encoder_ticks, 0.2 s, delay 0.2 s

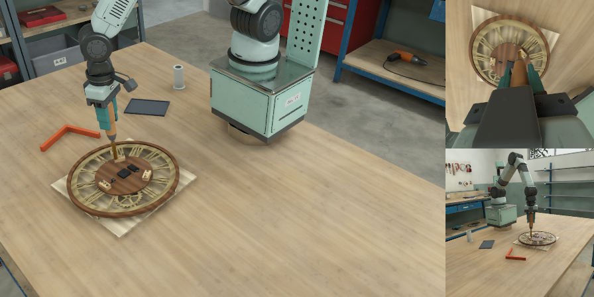R joints 3 39 -14 107 13 36 33, 456 -144 179, 0 -2 -100, -85 -53 1, 34. Camera 889 698 791, -57 -54 -62, -70 71 2
2078,2487,1887,3269,2198,2453,2425,34

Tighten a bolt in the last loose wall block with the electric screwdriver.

2101,2479,1911,3271,2186,2456,2363,0
